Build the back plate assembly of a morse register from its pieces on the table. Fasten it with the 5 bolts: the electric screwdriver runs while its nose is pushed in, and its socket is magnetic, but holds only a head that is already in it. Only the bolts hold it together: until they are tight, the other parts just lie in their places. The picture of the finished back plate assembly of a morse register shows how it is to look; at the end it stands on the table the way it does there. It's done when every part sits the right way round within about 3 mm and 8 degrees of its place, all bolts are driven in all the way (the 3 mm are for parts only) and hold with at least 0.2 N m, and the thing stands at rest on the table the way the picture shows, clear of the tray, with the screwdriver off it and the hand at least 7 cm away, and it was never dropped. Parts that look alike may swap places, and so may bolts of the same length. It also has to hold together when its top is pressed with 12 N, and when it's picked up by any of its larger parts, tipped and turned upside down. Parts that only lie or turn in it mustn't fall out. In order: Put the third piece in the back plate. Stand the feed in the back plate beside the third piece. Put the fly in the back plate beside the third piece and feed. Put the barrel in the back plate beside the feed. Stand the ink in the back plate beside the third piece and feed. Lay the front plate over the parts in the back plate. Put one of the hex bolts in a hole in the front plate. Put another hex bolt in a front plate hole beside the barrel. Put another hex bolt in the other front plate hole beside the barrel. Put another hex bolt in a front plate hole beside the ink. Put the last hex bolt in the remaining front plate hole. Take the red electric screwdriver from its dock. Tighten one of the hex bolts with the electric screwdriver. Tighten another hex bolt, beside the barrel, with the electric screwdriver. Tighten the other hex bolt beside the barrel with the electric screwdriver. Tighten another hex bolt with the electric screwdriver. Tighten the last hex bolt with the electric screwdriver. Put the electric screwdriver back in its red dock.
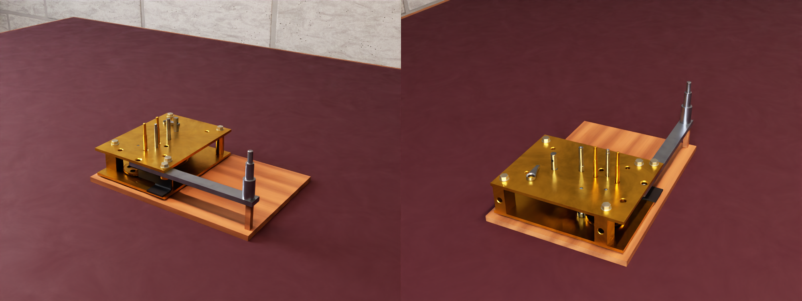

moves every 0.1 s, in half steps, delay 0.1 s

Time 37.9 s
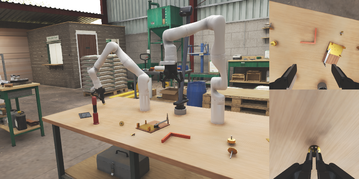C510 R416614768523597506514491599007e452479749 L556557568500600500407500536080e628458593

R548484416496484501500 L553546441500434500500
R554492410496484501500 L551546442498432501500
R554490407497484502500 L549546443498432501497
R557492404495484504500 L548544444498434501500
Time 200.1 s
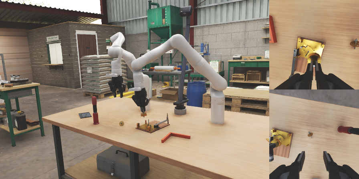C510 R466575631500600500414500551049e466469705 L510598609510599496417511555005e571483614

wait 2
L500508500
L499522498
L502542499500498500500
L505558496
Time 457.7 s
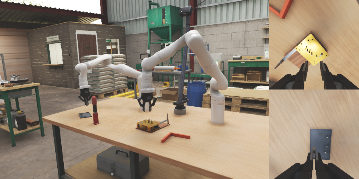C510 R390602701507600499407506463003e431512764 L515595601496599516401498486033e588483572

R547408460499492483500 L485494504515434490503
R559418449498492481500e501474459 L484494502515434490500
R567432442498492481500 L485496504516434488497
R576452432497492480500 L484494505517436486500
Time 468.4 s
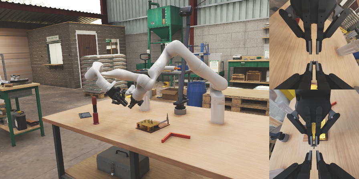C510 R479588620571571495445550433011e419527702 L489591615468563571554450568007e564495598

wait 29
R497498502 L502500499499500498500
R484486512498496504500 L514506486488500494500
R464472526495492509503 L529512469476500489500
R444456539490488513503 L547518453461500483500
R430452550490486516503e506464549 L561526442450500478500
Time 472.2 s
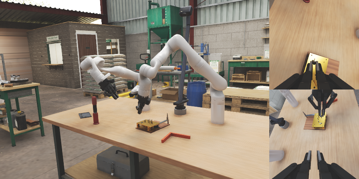C510 R457576636558581496449533420009e420516718 L507599598485593532546477586007e570484620

R410494566492480519500 L558536451453502479500
R411498565494480518500 L543540464465502484500
R413500564494480518500 L524538479480500490500
R408502567494480518500e501500540 L509530495
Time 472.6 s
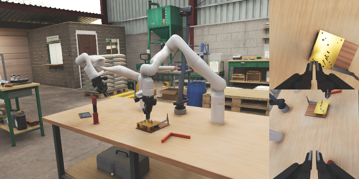C510 R438575650548588499458522412010e421515727 L518607589499600504544497590007e568487632

R410502566494482518500 L501516502496500498500
R412504566494482518500 L501508502
R414502565495480519500e504500540
R414506562493478521500
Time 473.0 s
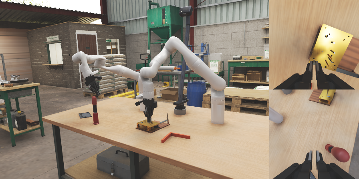C510 R422575662538592499467513407010e421515734 L519610589500600501544499590007e567488633

R416524558493478521500
R416544558495478522503
R425566557496476521503e504512548
R434580552496476521503
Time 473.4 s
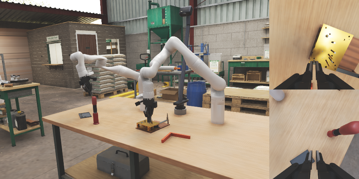C510 R404579675525597499481504402010e422517743 L519610588500600501544499590007e567488633

R447594542498478520496
R456600535498478520496
R461602528498478520500
R461596528499480518505e495550539
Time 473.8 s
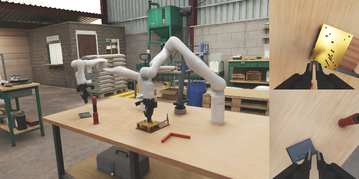C510 R391600685510599500499501400007e421525754 L519610588500600501544499590007e567488633

R468582520498484514500
R475564517499488511500
R487534510
R497512502
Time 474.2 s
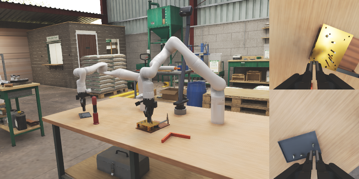C510 R385615690501600500510500400007e421533759 L519610588500600501544499590007e567488633

R499500498500498503500
hold
R500500500500500500500
hold
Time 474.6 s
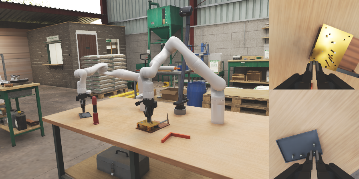C510 R385616690500600500511500401007e421532759 L519610588500600501544499590007e567488633

hold
hold
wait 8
L500506500
L500510500
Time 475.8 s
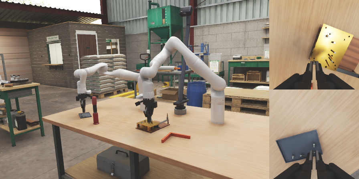C510 R385616690500600500510500401007e421533759 L519610588499600501544499590007e567488633

L502512499
L502510499
L502510499
L503510500
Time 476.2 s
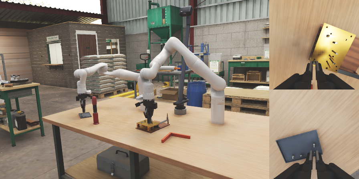C510 R385616690500600500510500401007e421532759 L519612588500600501544499590007e566489633

L502506499
L500506500
L500506500
L500506500
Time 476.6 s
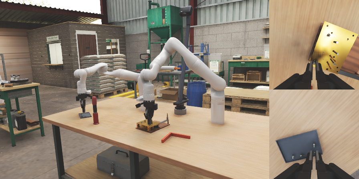C510 R385616690500600500510500401007e421532759 L519614588500600501544499590007e566489632

L502506499
L502506499
hold
L503504500
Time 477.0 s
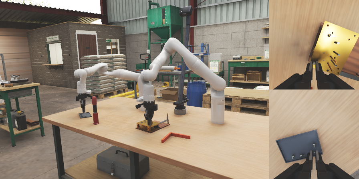C510 R385616690500600500510500401007e421532759 L519615588499600501544499590007e565490632

L501502502
hold
hold
hold
hold
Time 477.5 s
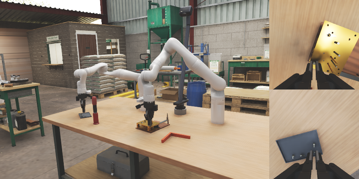C510 R385616690500600500510500401007e421532759 L519615588499600501544499590007e566490632

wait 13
R500504500 L500500500500500500514
R497510500 L500500500500500500506
R497520500500502500503
R497528500
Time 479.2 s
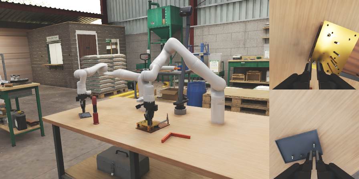C510 R384618690500600500510500400007e421534759 L519615588499600501544499590016e566490633

R498532501500502500504e494524502 L499496498
R498528501 L499488498
R500522500 L499476498
R500518500 L499466498
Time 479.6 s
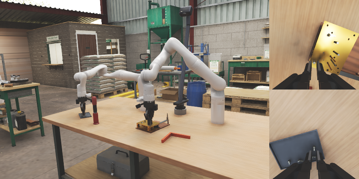C510 R384624690500600500509500400011e420538759 L519613588499600501544499590013e567489633

R500514500 L499464498
R500510500 L499468498
R500508500 L499478498
hold
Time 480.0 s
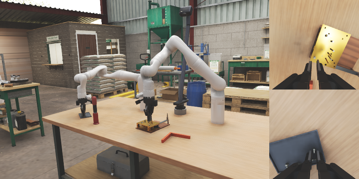C510 R384626690500600500509500400011e419539759 L519607588499600501544499590013e569486633

L500498500
hold
R500500500500500500495
R500500500500500500495
R500500500500500500495
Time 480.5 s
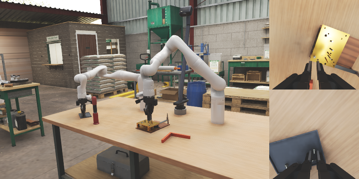C510 R384626690500600500509500400003e419539759 L519606588499600501544499590013e569486633

hold
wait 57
R500498500 L500496500
R498484501 L498484501503500500500
R498464501 L492468506507500502505
